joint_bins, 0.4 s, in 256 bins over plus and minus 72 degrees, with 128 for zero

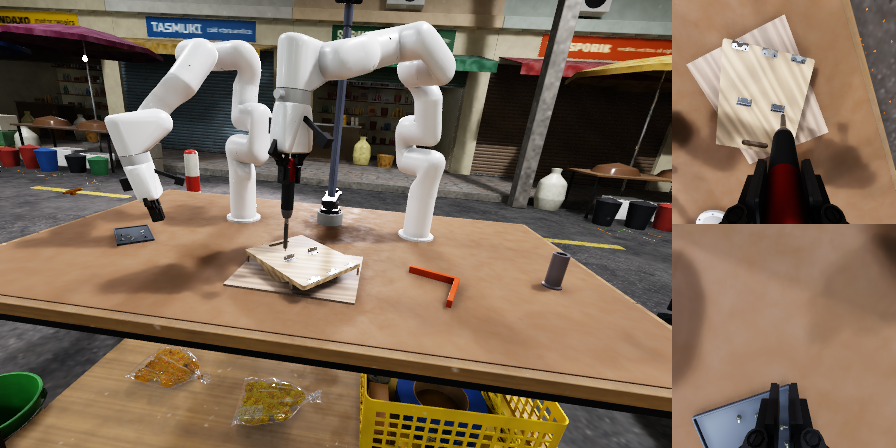R joints -31 -7 0 148 7 49 -150, 342 -482 89, -11 18 -98, 91 40 -3, 8. L joints 48 13 -5 95 1 70 106, 463 -46 266, 3 -2 -100, 90 -44 4, 30. Camera 1171 141 391, -94 -9 -32, -12 99 7

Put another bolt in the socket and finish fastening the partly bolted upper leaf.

119 134 119 137 113 94 127 26 128 131 127 128 128 127 133 44
